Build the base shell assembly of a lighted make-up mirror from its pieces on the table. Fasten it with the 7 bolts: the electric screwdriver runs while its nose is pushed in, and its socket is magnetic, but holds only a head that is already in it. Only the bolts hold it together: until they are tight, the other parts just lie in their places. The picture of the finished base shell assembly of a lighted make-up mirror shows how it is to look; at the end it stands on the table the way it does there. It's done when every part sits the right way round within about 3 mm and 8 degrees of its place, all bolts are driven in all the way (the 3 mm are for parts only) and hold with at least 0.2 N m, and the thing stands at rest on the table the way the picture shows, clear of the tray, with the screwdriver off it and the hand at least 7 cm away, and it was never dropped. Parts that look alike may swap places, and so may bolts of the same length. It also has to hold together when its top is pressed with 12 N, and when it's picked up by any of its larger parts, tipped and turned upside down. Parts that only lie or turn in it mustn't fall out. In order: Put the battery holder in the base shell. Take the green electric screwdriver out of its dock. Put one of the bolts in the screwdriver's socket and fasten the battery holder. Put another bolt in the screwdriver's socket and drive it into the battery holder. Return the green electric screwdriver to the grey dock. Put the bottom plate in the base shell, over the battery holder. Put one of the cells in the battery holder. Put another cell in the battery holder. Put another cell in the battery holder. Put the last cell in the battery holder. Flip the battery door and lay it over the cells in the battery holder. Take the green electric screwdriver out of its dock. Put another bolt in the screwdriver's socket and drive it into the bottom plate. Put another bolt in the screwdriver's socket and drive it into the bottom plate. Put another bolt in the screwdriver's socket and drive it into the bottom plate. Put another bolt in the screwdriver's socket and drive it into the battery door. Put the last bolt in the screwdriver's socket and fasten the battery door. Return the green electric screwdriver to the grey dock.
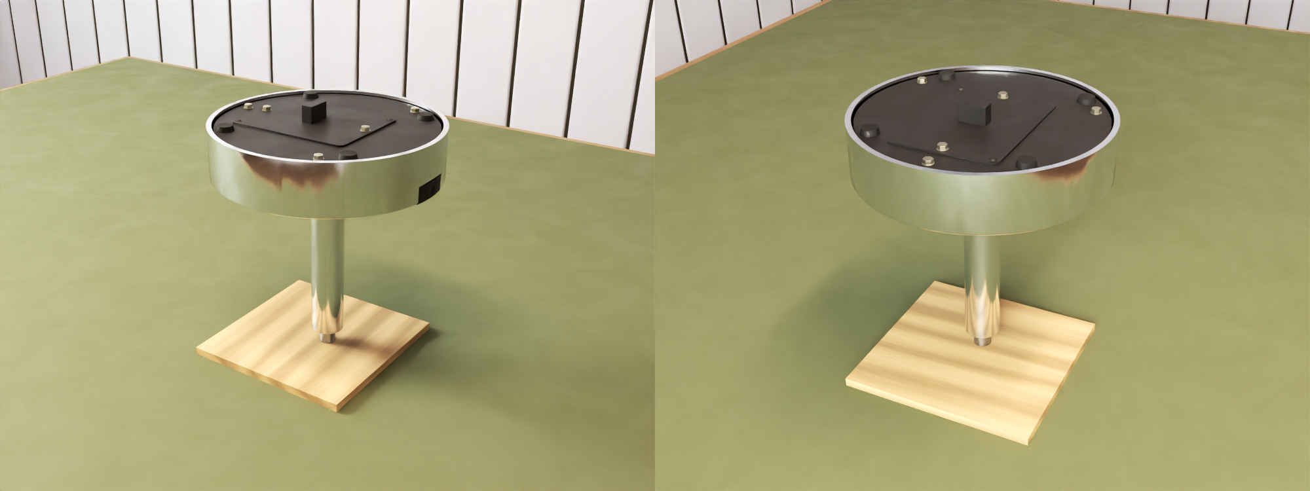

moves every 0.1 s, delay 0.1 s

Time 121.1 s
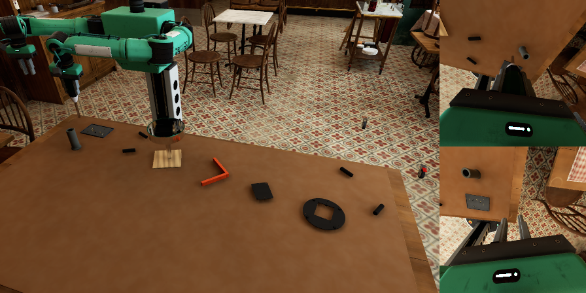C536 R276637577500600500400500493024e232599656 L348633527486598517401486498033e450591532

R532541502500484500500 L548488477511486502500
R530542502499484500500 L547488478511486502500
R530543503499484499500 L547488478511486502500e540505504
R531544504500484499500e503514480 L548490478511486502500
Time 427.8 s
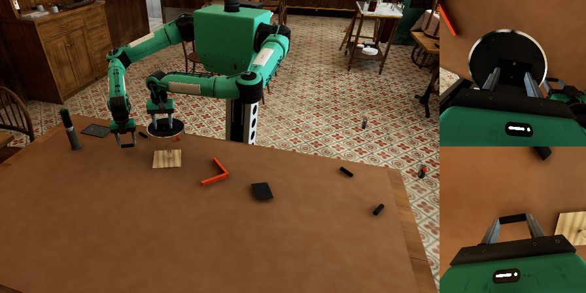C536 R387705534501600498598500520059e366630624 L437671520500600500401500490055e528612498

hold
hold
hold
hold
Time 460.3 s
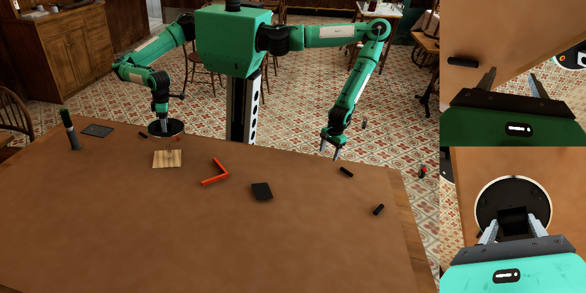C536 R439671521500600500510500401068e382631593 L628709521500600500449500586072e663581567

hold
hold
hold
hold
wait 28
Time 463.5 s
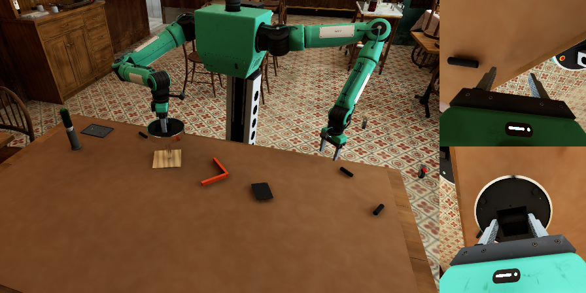C536 R439671521500600500510500401068e382631593 L628709521500600500449500586072e663581567

hold
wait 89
L501499498500500499500
L504498493501500497500
L509497485503500494500
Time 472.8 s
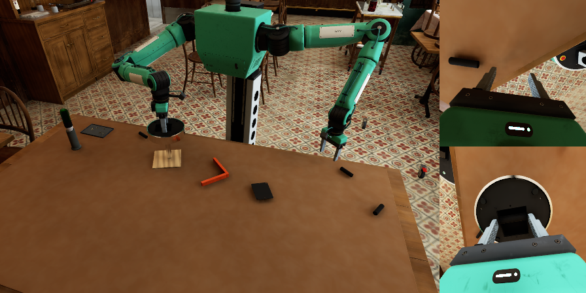C536 R439671521500600500510500401068e382631593 L629709520501600501449500586072e663582566

L515497474506500490500
L519497466507499488500
L521497462508499486500
L522498464508500486500
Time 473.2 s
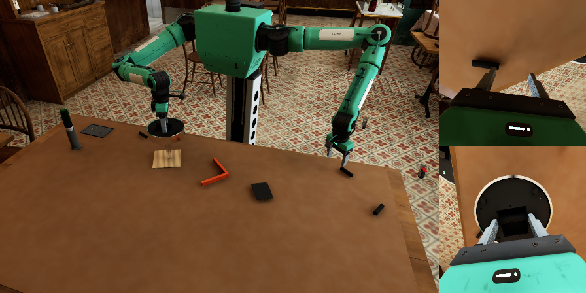C536 R439671521500600500510500401068e382631593 L637708506518598511448500586072e661587555

L519500469507500488500
L513503478504500491500
L506507489
L501508498500500498500
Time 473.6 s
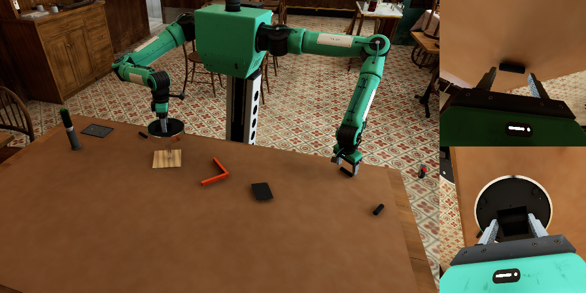C536 R439671521500600500510500401068e382631593 L643711496530594517448501585072e657593546

L500505501
hold
hold
hold
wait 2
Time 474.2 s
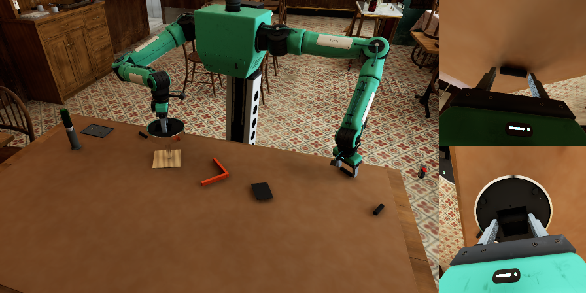C536 R439671521500600500510500401068e382631593 L642712496530594517448501585072e656594545

hold
hold
hold
hold
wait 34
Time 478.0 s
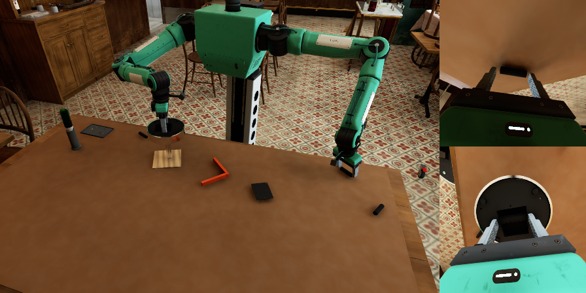C536 R439671521500600500510500401068e382631593 L642712496530594517448501585072e656594545

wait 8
L499499502500499501500
L498500502
L499500502
hold
hold
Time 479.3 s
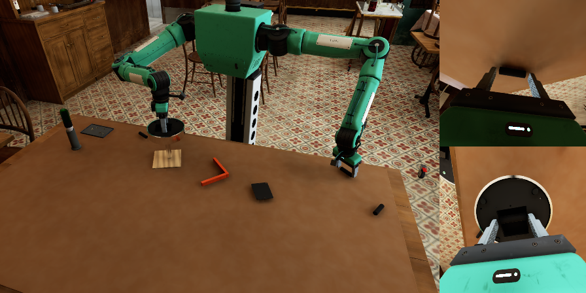C536 R439671521500600500510500401068e382631593 L642712496529594518447500585072e656594545

L500499501500500500460
L499499501500500500460
L499499501500500500460
L499499501500500500490
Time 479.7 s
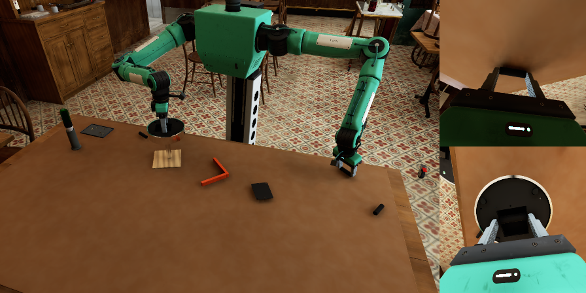C536 R439671521500600500510500401068e382631593 L642712497529594518447500585059e656594545

L500499501500500500490
L500499501500500500490
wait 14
L500495501
L500487501
L499482501
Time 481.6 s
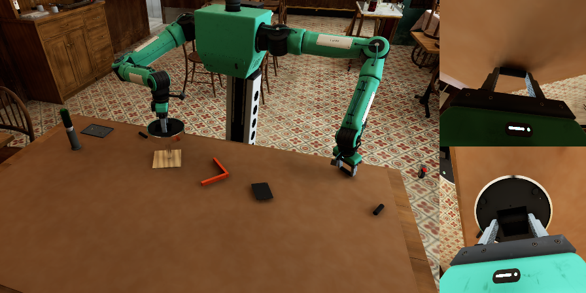C536 R439671521500600500510500401068e382631593 L642710496529594518447500585059e657593546

L499481502e505498510
L500486501
L499493501
hold
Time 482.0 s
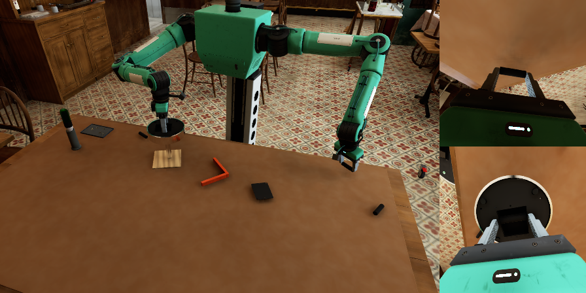C536 R439671521500600500510500401068e382631593 L642705497529594518447500585059e658592549

hold
hold
hold
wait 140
R500496501 L496497501500501500500
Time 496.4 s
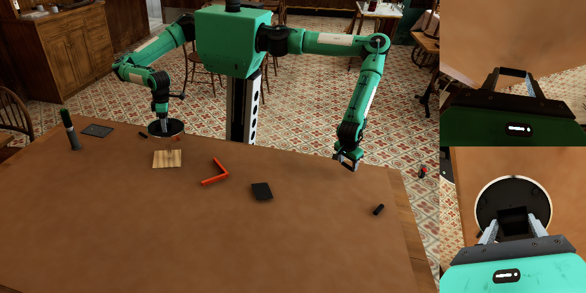C536 R439671521500600500510500401068e382631593 L642705497529594518447500585059e658592549

R499490501 L491494501500502500500
R491481506e491482502 L480488503502507502500
R479475513e481472511 L469483505504514504500
R468475519 L459480507506520506500
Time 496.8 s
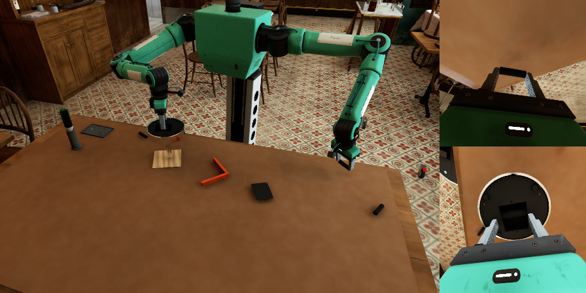C536 R433663524500600500510500401068e377624595 L632700498528594518461495592059e659591550

R461480524 L452479508506523507500
R456483525 L449479508507524507500
R454486525 L450479507507524507500
R454487526 L451480506506524507500
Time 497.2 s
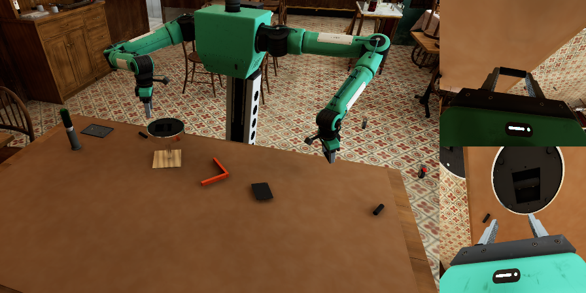C536 R417657533500600499511499401068e368619610 L614692500525595517491484598059e657593547

R454488527 L451481507506524507500
R454490527 L450481508506524507500
R454494527 L450481507506524507500
R453497528 L450481506505524507500
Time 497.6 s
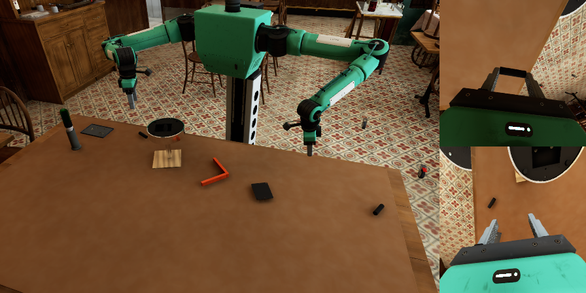C536 R397653544500600499511499401068e361615628 L592684502522596517529477593059e654596539

R452500529 L450482507505524507500
R454503527 L450482507505524507500
R458507524e496492532 L450483507505524507500e476509468
R469508517 L450483507505524507500
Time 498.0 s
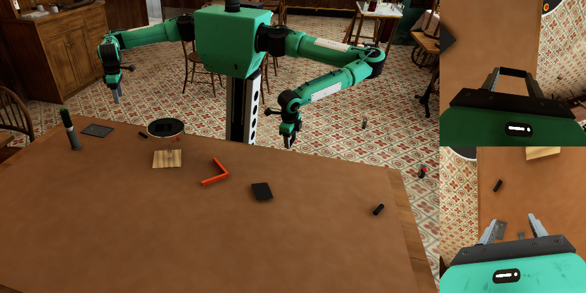C536 R378654555501600500511500401068e358612644 L571677505518597517562475575059e646601528

R480506511 L449482507504525507500
R491504506 L449484507504524507500
L449485506504524507500
R500499501 L449485506504525507500
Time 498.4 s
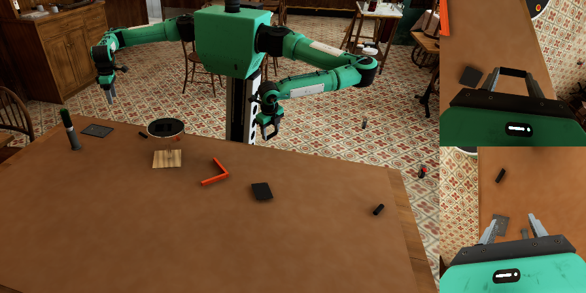C536 R372656558500600500510500401068e358611649 L549670507515597517586479546059e632604513

L450485506504525507500
L450486506503524507500
L450487506503524507500
L450488507503525507500
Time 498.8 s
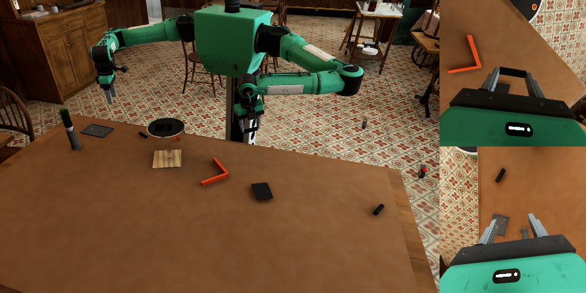C536 R372656558500600500510500401068e358611649 L527664510512598517599486510059e614607501

L450490507503525507500
L450491507502524507500
L449490508502524507500
L448489507502525507500e449499487
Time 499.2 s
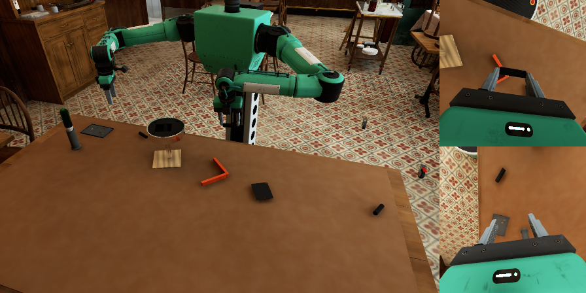C536 R372656557500600500510500401068e358611649 L502659513509598517595497469059e593609493

L448489506502525507500
L449491506501525508500
L450493506501524508500
L450494506501524507500
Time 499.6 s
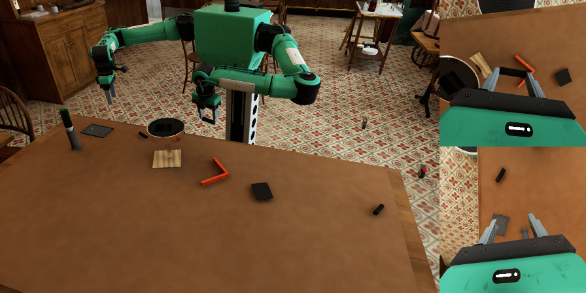C536 R372656558500600500510500401068e358611649 L480656515505598517577507436059e571609490

L449496508501525507500
L449499508501525507500e451500503
L449501507500525507500
L450504506500525507500
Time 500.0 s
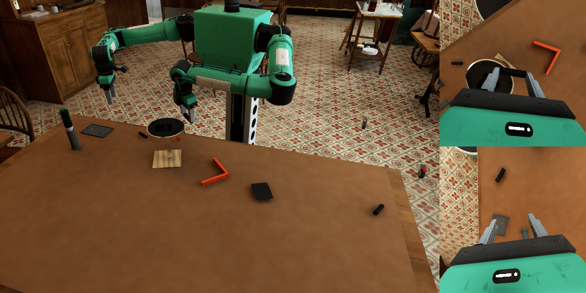C536 R372657558500600500510500401068e358611649 L460656517503599517551513415059e550609491

L452509506500524508500
L456514505500523507500
L461517504499521506500
L471515503499515505500
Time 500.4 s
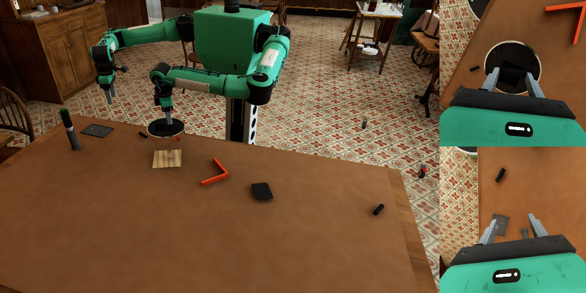C536 R372656558500600500510500401068e358611649 L440661520500599517518516403059e532612496

L482512502499507503500e483503508
L492507500500502502500
L498502500500501501500
hold
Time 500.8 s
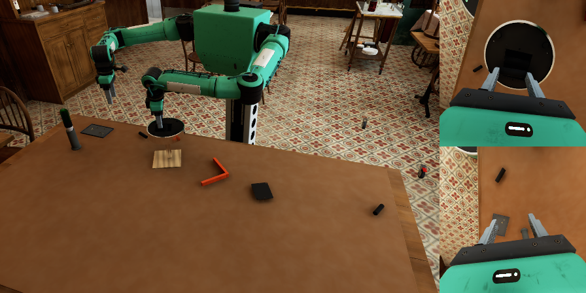C536 R372656558500600500510500401068e358611649 L435665520499599516510516402059e528613498

L502499500
hold
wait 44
L501500500
L501503499
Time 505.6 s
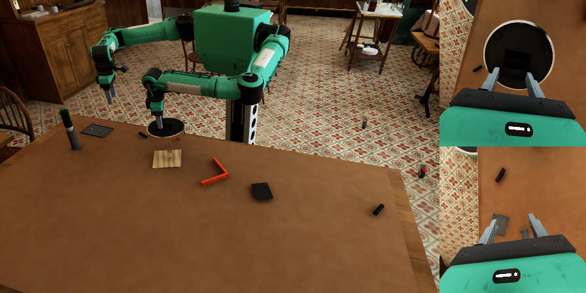C536 R372656558500600500510500401068e358611649 L435665520499599516510516402059e528613498

L501506499
L501507499
L501506500
L502503500
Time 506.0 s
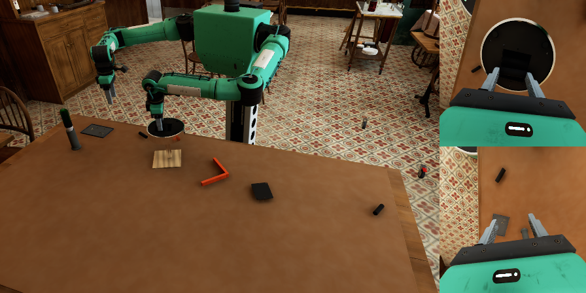C536 R372656558500600500510500401068e358611649 L435668519499599516510516402059e528615499

L502501500
L502500499
L502500499499500500500
L502501500495500500500
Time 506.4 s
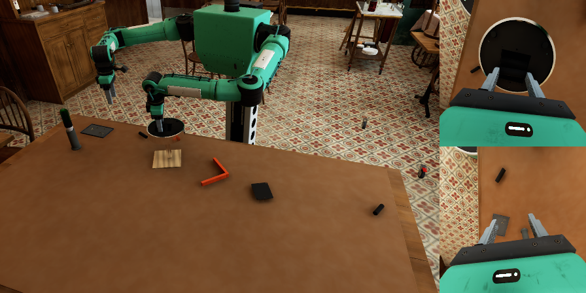C536 R372656558500600500510500401068e358611649 L435668519499599516510516402059e528615499

L501502500492500499500
L501502501492500499500
L501502501493500499500
L501501500494500499500
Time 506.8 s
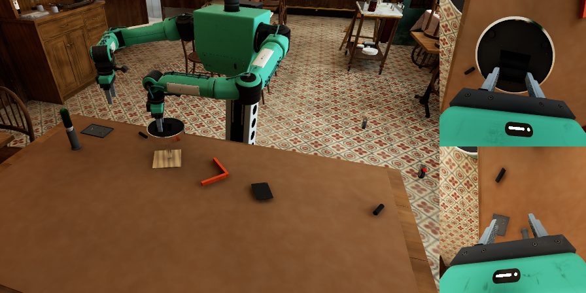C536 R372656558500600500510500401068e358611649 L435669519500600505511505401059e526613499

L501500500495500500500
hold
hold
hold
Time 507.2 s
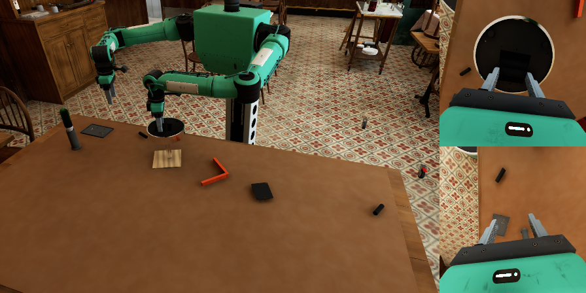C536 R372656558500600500510500401068e358611649 L435670519500600500511500401059e526612499

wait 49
L501500500
L502501500
L502503501
L502502501499500500500
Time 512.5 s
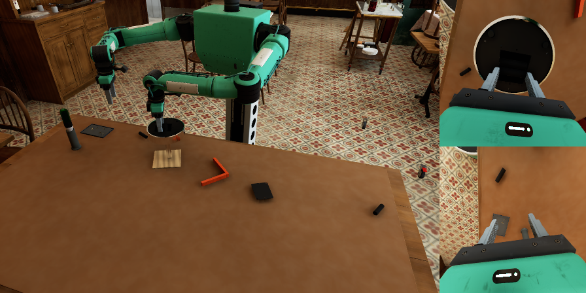C536 R372656558500600500510500401068e358611649 L435670519500600500511500401059e526613499

hold
hold
hold
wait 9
L502499500500500500514
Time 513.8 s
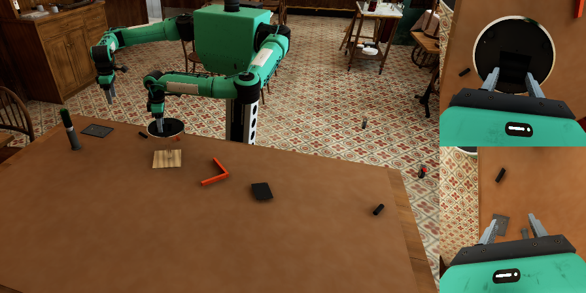C536 R372656558500600500510500401068e358611649 L435671519500600500511500401059e526613499

L502499500500500500509
hold
hold
hold
